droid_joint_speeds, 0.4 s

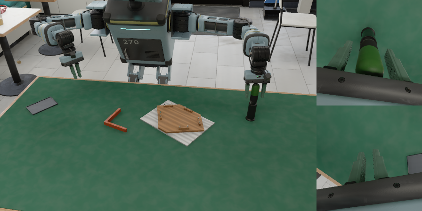R joints 123 69 -88 127 92 -79 6, 438 -267 922, 15 20 -97, 79 -62 0, 15. L joints 128 81 -97 74 -89 86 3, 474 646 904, 10 2 -99, 18 -98 0, 63. Torso joints 365. Base. Camera 1769 449 1752, -79 -17 -59, -18 98 -4

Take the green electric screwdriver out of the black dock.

[0.00, 0.00, 0.00, 0.00, 0.00, 0.00, 0.00, 0.86, 0.00, 0.00, 0.00, 0.00, 0.00, 0.00, -0.01, 0.79, 0.000, 0.000, 0.000, 0.000]
